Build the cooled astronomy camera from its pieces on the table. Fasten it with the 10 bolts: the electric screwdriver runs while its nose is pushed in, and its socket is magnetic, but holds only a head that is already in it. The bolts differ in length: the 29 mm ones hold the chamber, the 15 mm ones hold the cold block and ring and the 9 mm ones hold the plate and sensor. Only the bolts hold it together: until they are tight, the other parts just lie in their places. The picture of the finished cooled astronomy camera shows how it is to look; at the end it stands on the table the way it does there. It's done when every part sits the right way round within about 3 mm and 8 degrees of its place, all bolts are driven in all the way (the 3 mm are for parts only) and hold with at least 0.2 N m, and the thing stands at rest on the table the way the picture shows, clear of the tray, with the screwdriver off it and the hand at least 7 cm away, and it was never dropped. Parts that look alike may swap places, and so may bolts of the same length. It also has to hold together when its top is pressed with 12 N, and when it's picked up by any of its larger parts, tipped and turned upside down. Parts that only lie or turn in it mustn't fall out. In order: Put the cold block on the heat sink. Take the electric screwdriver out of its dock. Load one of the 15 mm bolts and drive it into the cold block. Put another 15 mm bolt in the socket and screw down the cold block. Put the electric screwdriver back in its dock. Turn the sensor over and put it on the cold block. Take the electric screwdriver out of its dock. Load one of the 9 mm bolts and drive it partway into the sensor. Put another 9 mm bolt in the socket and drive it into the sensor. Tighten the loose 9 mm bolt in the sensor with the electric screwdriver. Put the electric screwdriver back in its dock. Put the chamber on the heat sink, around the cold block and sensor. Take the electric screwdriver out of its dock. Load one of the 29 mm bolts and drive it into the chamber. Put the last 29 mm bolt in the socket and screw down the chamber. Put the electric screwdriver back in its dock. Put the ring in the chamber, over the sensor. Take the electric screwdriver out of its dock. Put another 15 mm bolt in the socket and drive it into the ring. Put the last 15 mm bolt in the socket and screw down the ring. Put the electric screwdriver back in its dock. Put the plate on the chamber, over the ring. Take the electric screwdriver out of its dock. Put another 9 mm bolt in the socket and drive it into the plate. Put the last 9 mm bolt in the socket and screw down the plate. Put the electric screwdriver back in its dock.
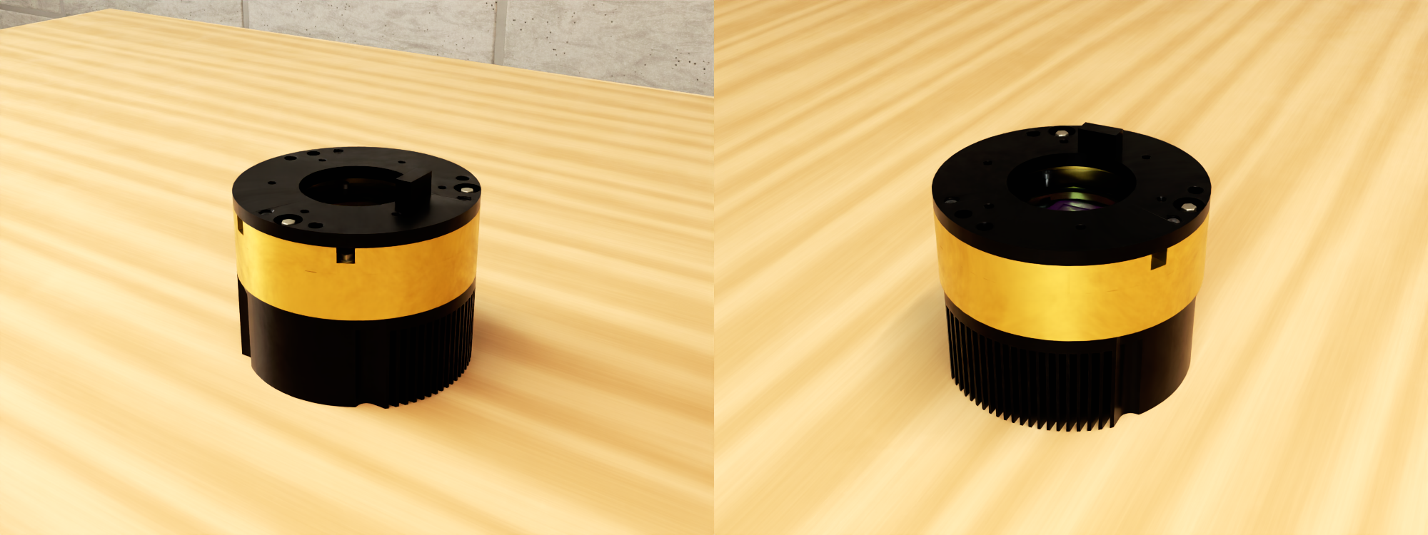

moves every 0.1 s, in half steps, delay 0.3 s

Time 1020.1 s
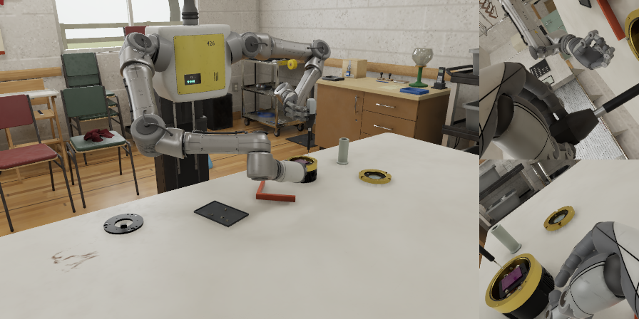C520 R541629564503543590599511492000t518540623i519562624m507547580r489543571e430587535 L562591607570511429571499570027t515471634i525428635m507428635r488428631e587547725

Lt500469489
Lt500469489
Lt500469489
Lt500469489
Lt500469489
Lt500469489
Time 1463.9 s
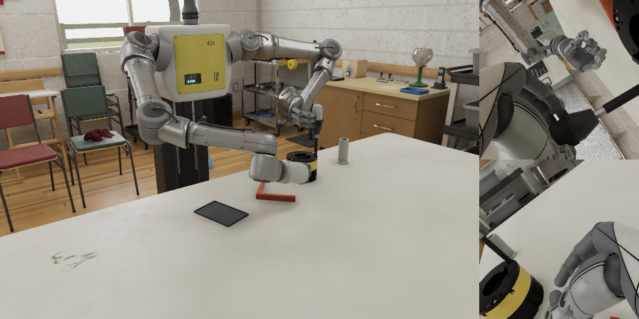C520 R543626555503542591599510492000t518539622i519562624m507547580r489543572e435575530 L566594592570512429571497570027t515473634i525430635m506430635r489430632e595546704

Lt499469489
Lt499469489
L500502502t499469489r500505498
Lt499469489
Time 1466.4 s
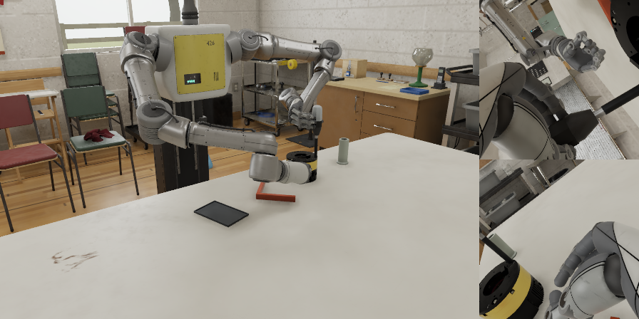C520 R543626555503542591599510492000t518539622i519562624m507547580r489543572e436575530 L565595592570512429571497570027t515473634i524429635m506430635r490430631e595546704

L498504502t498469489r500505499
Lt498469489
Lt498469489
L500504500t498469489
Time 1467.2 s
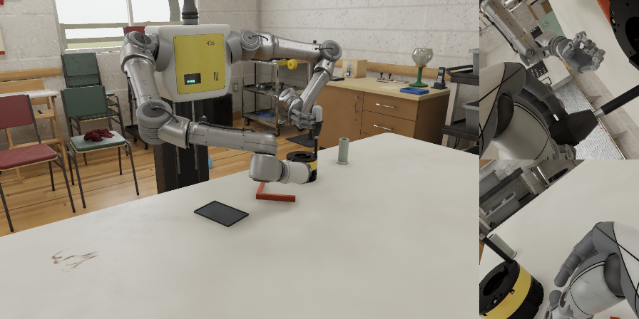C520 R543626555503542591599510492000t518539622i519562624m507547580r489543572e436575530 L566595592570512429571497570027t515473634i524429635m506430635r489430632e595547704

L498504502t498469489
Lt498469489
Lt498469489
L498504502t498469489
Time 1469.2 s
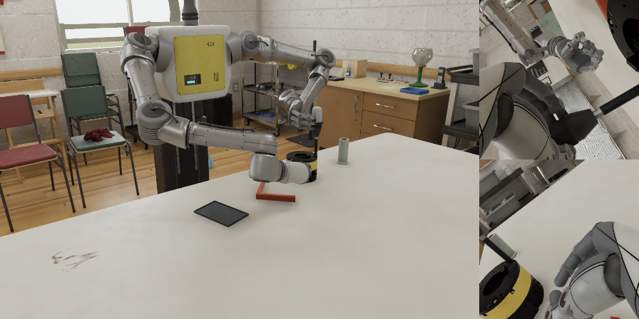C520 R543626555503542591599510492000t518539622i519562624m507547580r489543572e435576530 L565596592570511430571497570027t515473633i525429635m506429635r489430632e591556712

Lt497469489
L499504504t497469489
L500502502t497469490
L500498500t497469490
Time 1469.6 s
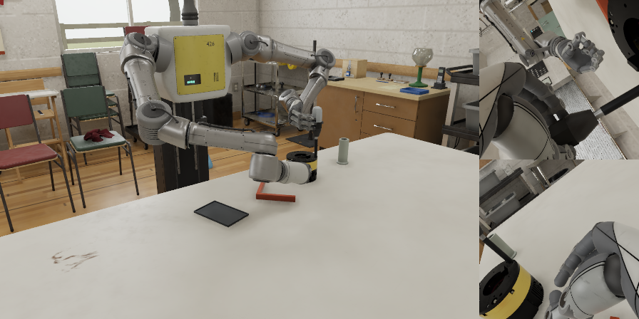C520 R543626555503542591599510492000t518539622i519562624m507547580r489543572e435575530 L565596592570512429571497570027t515473633i525430635m507430635r489430632e589560715

L498492502t497469489
L498486502t497469489
L498482502t497469489
L496476499t497469489
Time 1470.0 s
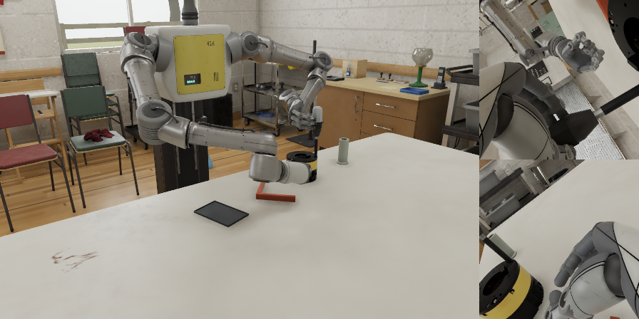C520 R543626555503542591599510492000t518539622i519562624m507547580r489543572e436575530 L566596592570512429571497570027t515473634i525429635m507430635r489430632e589559715

L494478501t497469489
L496484501t498469489
Lt498469489
Lt498469489
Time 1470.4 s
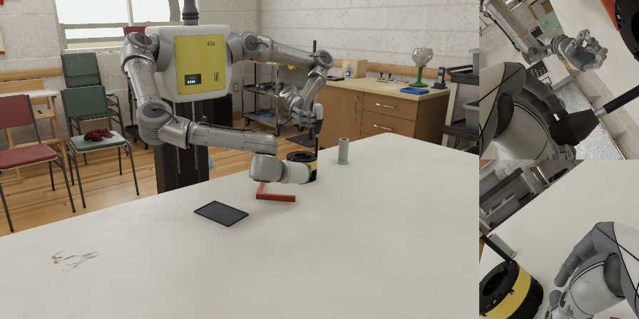C520 R543626555503542591599510492000t518539622i519562624m507547580r489543572e435575530 L566592592570512429571497570027t515473633i525429635m507430635r489430632e589557715

L496496501t498469489
L496496501t498469489
Lt498469489
Lt498469489
Lt498469489
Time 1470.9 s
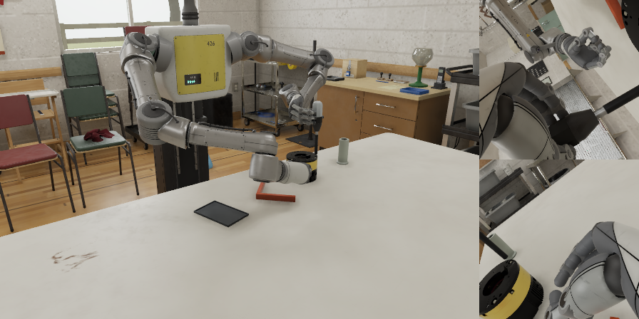C520 R543626555503542591599510492000t518539622i519562624m507547580r489543572e435575530 L565591592570512429571497570027t515473633i525429635m507430635r489430632e589556715

Lt498469489
Lt498469489
Lt498469489
Lt498469489
Lt498469489
Lt498469489
Lt498469489
Lt498469489
Lt498469489
Lt498469489
Lt498469489
Lt498469489
Lt498469489
Lt498469489
Lt498469489
Lt498469489
Lt498469489
Lt498469489
Lt498469489
Lt498469489
Lt498469489
Lt498469489
Lt498469489
Lt498469489
Lt498469489
Lt498469489
Lt498469490
Lt498469490
Lt498469489
Lt498469489
Lt499469489
Lt499469489
Lt499469489
Lt499469489
Lt499469489
Lt499469489
Lt499469489
Lt499469489
Lt499469489
Lt499469489
Lt499469489
Lt499469489
Lt499469489
Lt499469489
Lt499469489
Lt499469489
Lt499469489
Lt499469489
Lt499469489
Lt499469489
Lt499469489
Lt499469489
Lt499469489
Lt499469489
Lt499469489
Lt499469489
Lt499469490
Lt499469490
Lt499469489
Lt499469489
Lt499469489
Lt499469489
Lt499469489
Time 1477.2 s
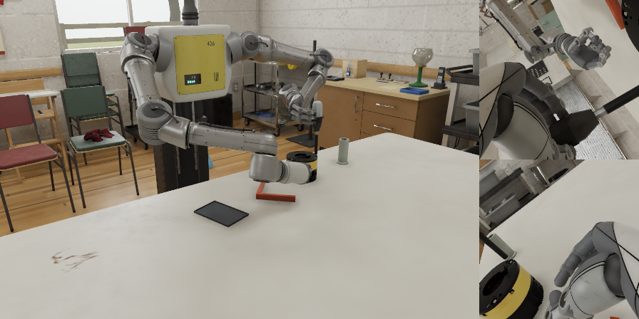C520 R543626555503542591599510492000t518539622i519562624m507547580r489543572e435575530 L565591592570512429571497570027t515473634i525429635m507430635r489430632e589556715

Lt499469489
Lt499469489
Lt499469489
Lt499469489
Lt500469489
Lt500469489
Lt500469489
Lt500470489
Lt500470489
Lt500470490m499509497
Lt500470490
Lt500470490
Lt500470489
Lt500470490i498515495
Lt500470490
Lt500470490
Lt500470490
Lt500470490
Lt500470489
Lt500470489
Lt500470490
Lt500470490
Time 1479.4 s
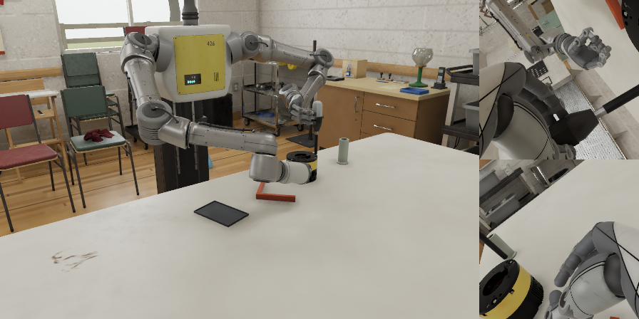C520 R543626555503542591599510492000t518539622i519562624m507547580r489543572e435575530 L565591592570512429571497570027t515473634i525429635m506429635r489430632e589556715

Lt500470490
Lt500470490
Lt500470490
Lt500470490
Lt500470490
Lt500470490
Lt500470490
Lt500470490
Lt500470490
Lt500470490
Lt500470490
Lt500470490
Lt500470490
Lt500470490
Lt500470490
Lt500470490
Lt500470490
Lt499470490
Lt499470490
Lt499470490
Lt499470490
Lt499470490
Lt499470490
Lt499470490m500509496
Lt499470490
Lt499470490
Lt499470490
Lt499470490
Lt499470490
Lt499470490
Lt500470490
Lt500470490
Lt500470490
Lt500470490
Lt500470490
Lt500470490
Lt500470490
Lt500470490
Lt500470490
Lt500470490
Lt500470490
Lt500470490
Lt500470490
Lt500470490
Lt500470490
Lt500470490
Lt500470490
Lt500470490
Lt500470490
R492496499498500500500 L501496504t500470490
R481494491496502501500 L508496511500498500500t500470490
R466490483493504505500 L517494523500496500500t500470490
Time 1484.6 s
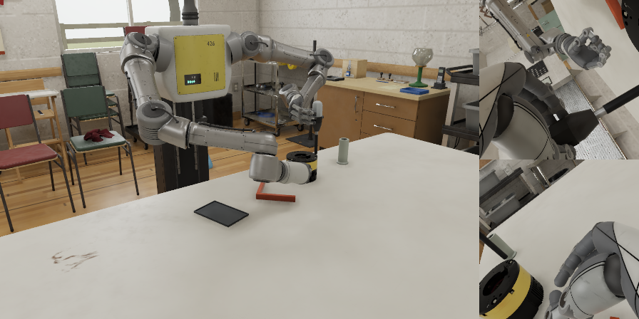C520 R543626555503542591599510492000t518539622i519562624m507547580r489543572e435575530 L565591592570512429571497570027t515473634i525429635m506430635r489430632e589556715

R448486472491508507500e448464470 L528490539500494500500t500470490
R429484461487510508500 L540488555500494500500t500470490
R416480453482512511500 L553484565500492498500t500470490
R409478449480512513500 L560484570500490498500t500470490e489396535
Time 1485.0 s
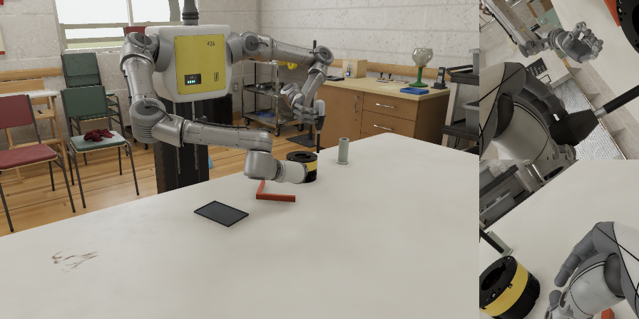C520 R537625551505547588598513488000t518539622i519562624m507547580r489543572e428571525 L570590597571513431570497572027t515473634i525429635m506430635r489430632e589550720

R409476447480514513500 L566482573500490500500t500470490
R411478448480514513500 L566484571500490500500t500470490m499509497
R411478450478514513500 L566488569500490500500t500470490
R411474448478514513500e429414485 L565488567500490498500t500470490
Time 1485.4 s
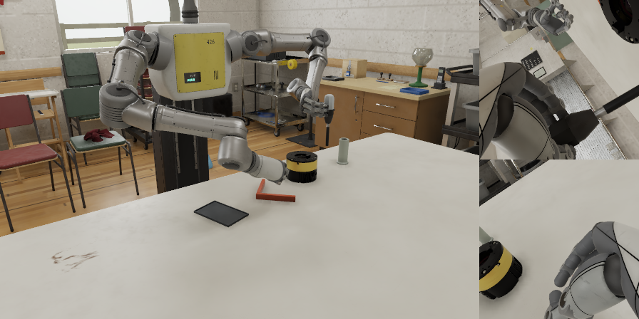C520 R519621540508559580595519476000t518539622i519562624m507547580r489543572e409555518 L582587611575512435565497576027t515473634i525429635m506430635r489430632e586528728

R411476448476514512500 L557488563502490498500t500470490
R411478448476516512500 L546490556502490500500t500470490
R413476446474516512500 L534494544t500470490
R411482448474514512500 L522504530t500470490
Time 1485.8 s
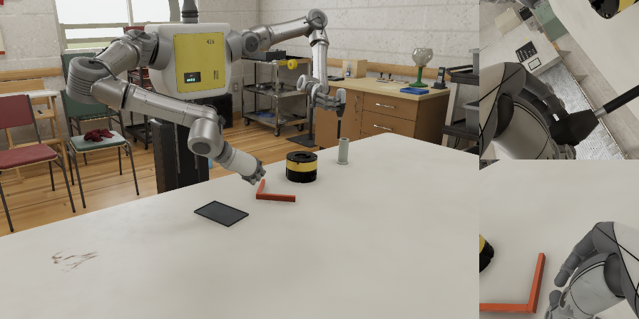C520 R500618528511573568590523462000t518539622i519562624m507547580r489543572e393538515 L596586626579513440561497579027t515473634i525429635m506430635r489430632e582510730

R413482448474514512500 L512506516500496498500t500470490
R415484448472514512500 L505504507t500470490
R417484451470512512500 Lt500470490
R414482452470512512500 Lt500470490
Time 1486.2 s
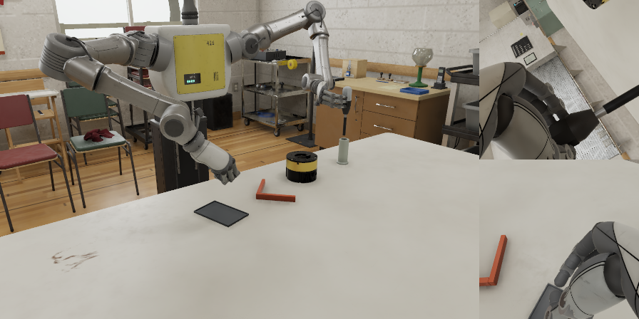C520 R482614516511585551582521447000t518539622i519562624m507547580r489543572e378525519 L602586632581513442558497581027t515473634i525429635m506430635r489430632e580505730

R410480454470512512500 Lt499470490
R410480454470510510500e440478535 Lt499470490
R412484454470508510500 Lt499470490
R418484455470506510500 Lt499470490
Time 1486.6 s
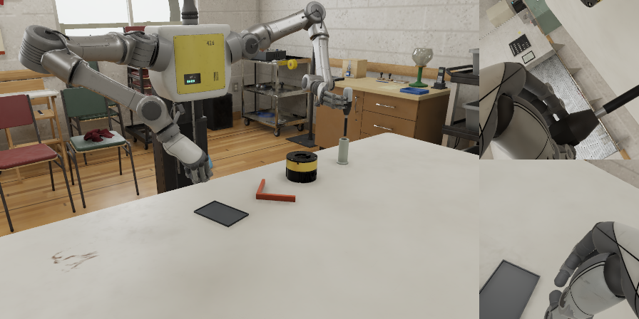C520 R464611504507595530575515436000t518539622i519562624m507547580r489543572e362522526 L602586633581513443558496582027t515473634i525429635m506430635r489430632e580506730

R426484458472504508500 Lt499470490
R439486464477504505500 Lt499470490
R457492475485504504500 Lt499470490
R474494486491502503500 Lt499470490
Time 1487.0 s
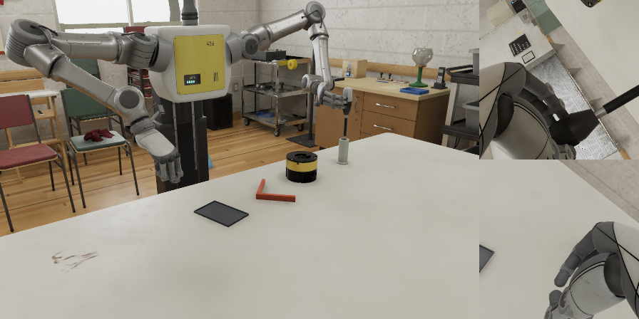C520 R446607493502600508571505430000t518539622i519562624m507547580r489543572e351518533 L602586632581513443558496582027t515473634i525429635m506430635r489430632e580506730

R489498494496500501500 Lt499470490
Lt499470490
Lt499470490
R498498502 Lt499470490
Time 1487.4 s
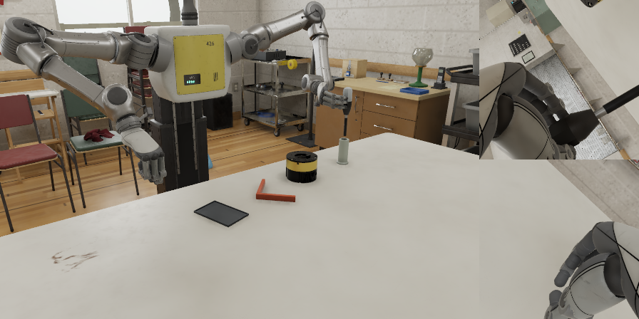C520 R440606489500600501570500428000t518539622i519562624m507547580r489543572e347517536 L602586632581513443558496582027t515473634i525429635m506430635r489430632e580506730

Lt499470490
Lt499470490
Lt499470490
Lt499470490
Lt499470490r499507498
Lt499470490
Lt499470490
Lt499470490
Lt499470490
Lt499470490
Lt499470490
Lt499470490
Lt499470490
Lt499470490
Lt499470490
Lt499470490
Lt498470490
Lt498470490
Lt498470490
Lt498470490
Lt498470490
Lt498470490
Lt498470490
Lt498470490
Lt498470490
Lt498470490
Lt498470490
L498500502t498470490
L496508501t498470490
L496520501t498470490
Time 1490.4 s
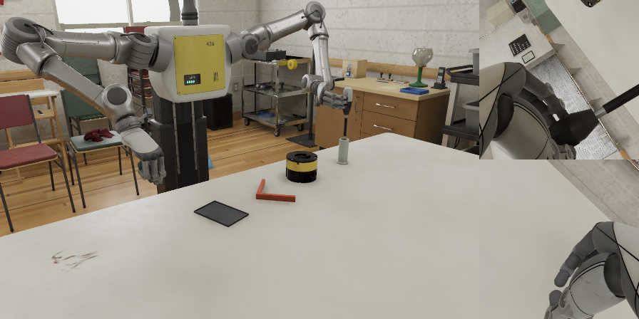C520 R440606489500600501570501428000t518539622i519562624m507547580r489543572e347517536 L602586632581513443558496582027t515473634i525429635m506430635r488431632e580506730

L496538499t498470490
L498554500t497470490
L500566502t497470490
L500568502502500500500t497470490
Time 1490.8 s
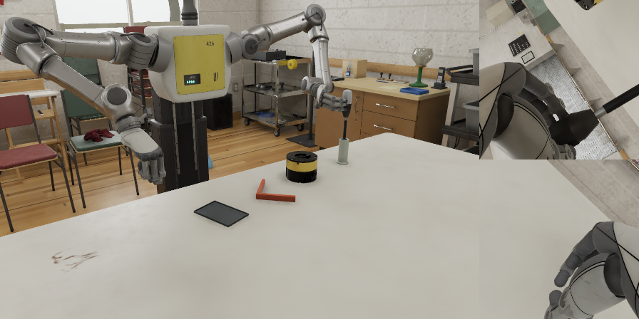C520 R440606489500600501570500428000t518539622i519562624m507547580r489543572e347517536 L602591632581513443558496582027t515473634i525429635m506430635r488431632e582512731

L498562502t497470490
L498552502t497470490
L498536502t497470490m501508497r501507498
L498522502t497470490
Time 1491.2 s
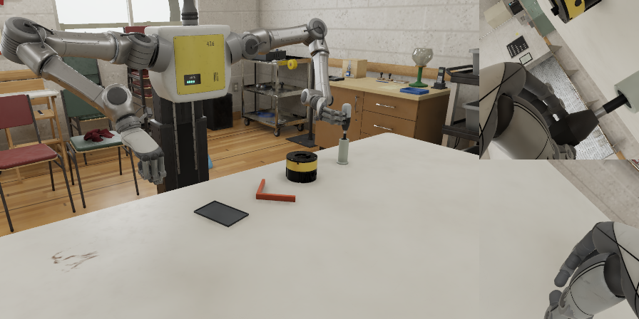C520 R440606489500600501570501428000t518539622i519562624m507547580r489543572e347517536 L602606632581513443558496582027t515473634i525429635m506430635r488431632e584527732

L498512502t497470490
L498506502t497470490
Lt497470490
Lt497470490
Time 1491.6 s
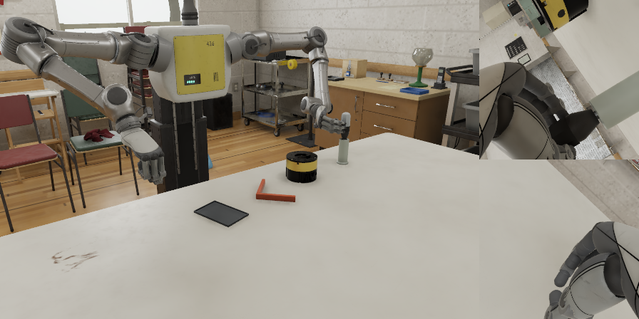C520 R440606489500600501570500428000t518539622i519562624m507547580r489543572e347517536 L602612632581514443558496582027t515473634i525429635m507430635r489430632e584533732

Lt497470490
Lt497470490m499508497
Lt497470490
Lt497470490
L498500502t497470490
L498504502t497470490
L498506502t497470490
L498506502t498474492i499512496m500507497r500506498
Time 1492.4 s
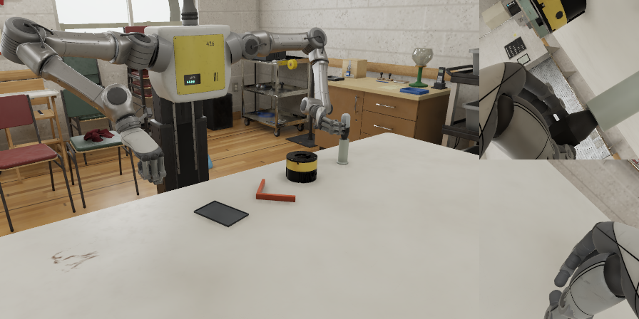C520 R440606489500600501570501428000t518539622i519562624m507547580r489543572e347517536 L602612632581514443558496582027t515473634i525429635m506430635r489431632e584534732

L498504502t498489498i499505499m500503499r500502499
L498502502t500500499i500499500m500499500r500499500
Lt500500499
Li500499500m500499500r500499500
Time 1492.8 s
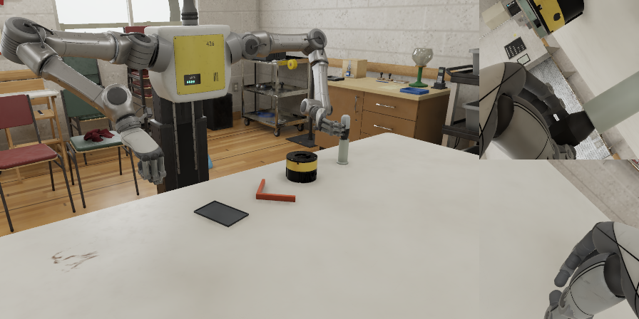C520 R440606489500600501570500428000t518539622i519562624m507547580r489543572e347517536 L602614632581514443558496582027t515474634i525430635m506430635r489431632e584535732

Lt500499500i500499500m500499500r500499500
Lt500501500i500497500m500497500r500497500
Lt499504500i500493500m500493500r500493500
Lt499507500i500491500m500491500r500489500
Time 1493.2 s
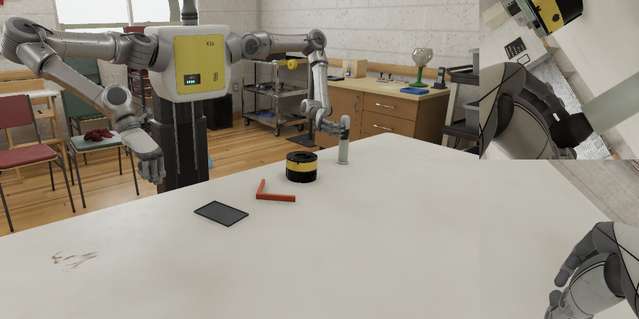C520 R440606489500600501570500428000t518539622i519562624m507547580r489543572e347517536 L602614632581514443558496582031t514476633i525428635m506428635r489429632e584536732

Lt499509500i500489500m500489500r499489500
Lt499505501r499491499
hold
hold
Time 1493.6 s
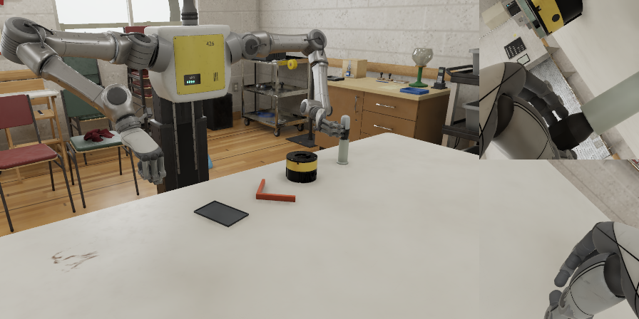C520 R440606489500600501570501428000t518539622i519562624m507547580r489543572e347517536 L602614632581514443558496582044t513481633i525420635m506420635r489420632e584536732

hold
hold
hold
hold
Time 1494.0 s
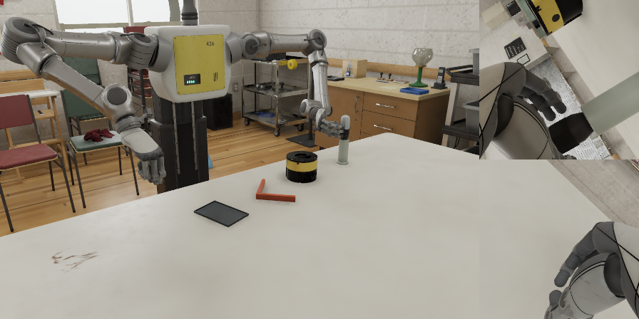C520 R440606489500600501570500428000t518539622i519562624m507547580r489543572e347517536 L602614632581514443558496582054t513484634i525414635m506414635r488413631e584536732

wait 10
L498498502t500501500i500499500m500498500r500499500
L493498505t500502500i500498500r500498500
L486498512t500501500r500499500
L477498519t500503500i500497500m500497500r500497500
L470496522t500502500m500498500r500498500
L464496525m500498500
L462498524
L466498523
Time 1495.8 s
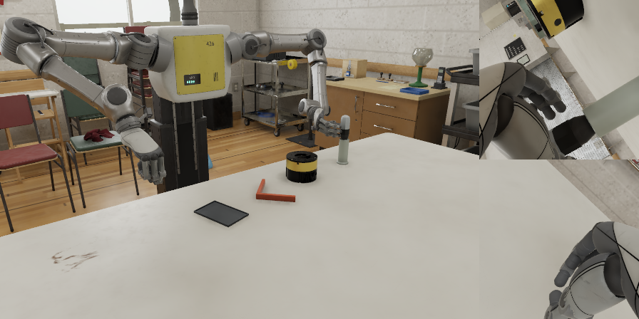C520 R440606489500600501570501428000t518539622i519562624m507547580r489543572e347517536 L598614635581514443558496582059t512487634i525412635m506412635r488411631e583534733

L473498520
L480498513
L487500508
hold
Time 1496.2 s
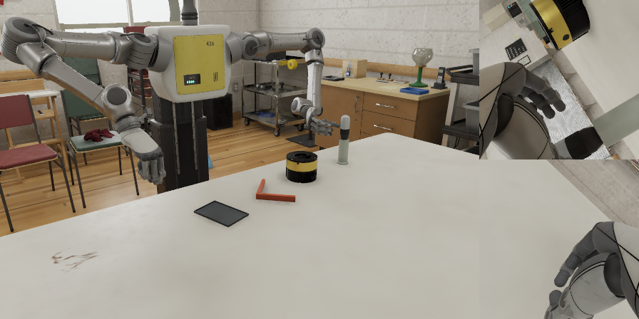C520 R440606489500600501570500428000t518539622i519562624m507547580r489543572e347517536 L591614640581514443558496582061t512487634i525411635m506410635r488410631e582533735

L498498502
hold
hold
hold
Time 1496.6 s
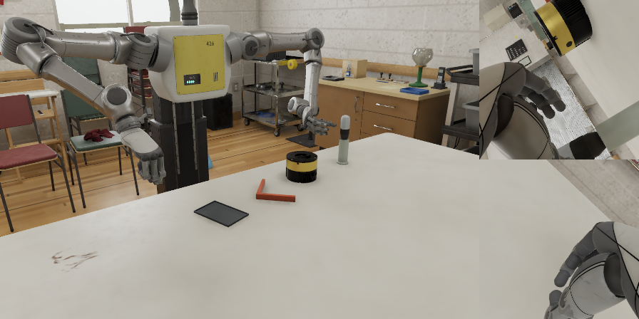C520 R440606489500600501570500428000t518539622i519562624m507547580r489543572e347517536 L589614641581514443558495582061t512487634i525411635m506410635r488410631e582534736

hold
hold
hold
hold
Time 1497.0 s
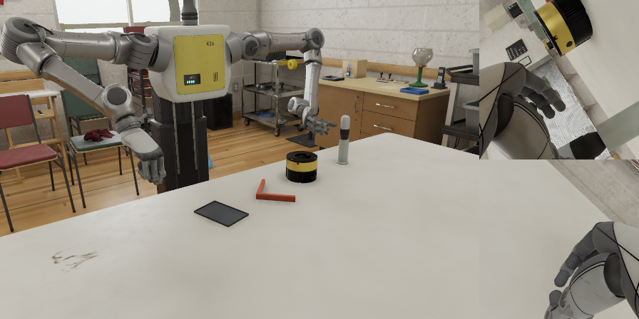C520 R440606489500600501570500428000t518539622i519562624m507547580r489543572e347517536 L589614641581514443558496582061t512487634i525411635m506410635r488410631e582534736

hold
hold
hold
hold
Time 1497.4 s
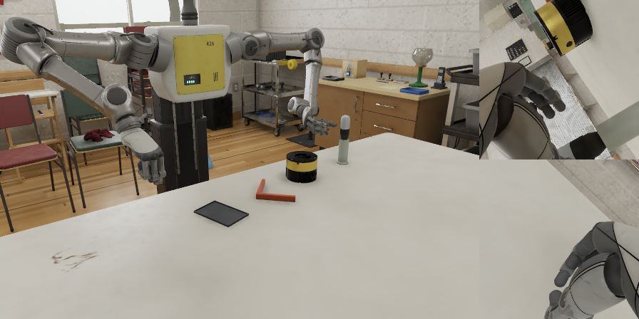C520 R440606489500600501570500428000t518539622i519562624m507547580r489543572e347517536 L589614641581514443558496582061t512487634i525411635m506410635r488410631e582534736

done
